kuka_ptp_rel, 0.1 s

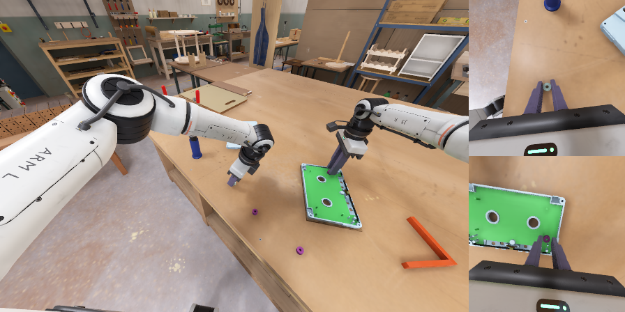R joints 92 27 -113 41 -72 77 -73, 627 -326 42, 0 1 -100, 100 -9 0, 23. L joints 98 -1 -124 70 -85 75 -45, 534 67 18, 15 31 -94, 91 -42 0, 21. Torso joints 297. Base. Camera 152 11 511, 72 9 -68, 13 -99 0

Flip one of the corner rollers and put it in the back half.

R: PTP_REL {A1 -0.02, A2 -0.04, A3 0.01, A4 -0.08, A5 0.01, A6 0.01, A7 -0.04}
L: PTP_REL {A1 0.46, A2 0.17, A3 0.26, A4 0.26, A5 0.22, A6 0.35, A7 -0.11}
L: GRIP(15.3)
